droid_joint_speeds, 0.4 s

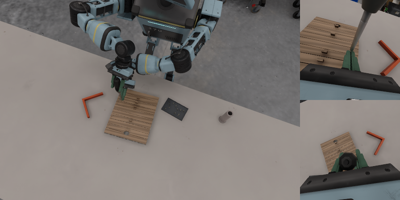R joints 141 27 -99 99 -106 83 -97, 611 -118 1000, 54 -9 -84, -18 -98 0, 35. L joints 122 -11 -114 83 36 -80 -67, 587 -116 827, 83 2 -55, 3 -100 0, 2. Torso joints 343. Base. Camera 1010 138 1811, -42 -8 -90, -28 96 5

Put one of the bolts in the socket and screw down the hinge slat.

[0.00, 0.00, 0.00, 0.00, 0.00, 0.00, 0.00, 1.00, 0.00, -0.01, 0.00, -0.02, 0.00, 0.00, -0.01, 1.00, 0.000, 0.000, 0.000, 0.000]
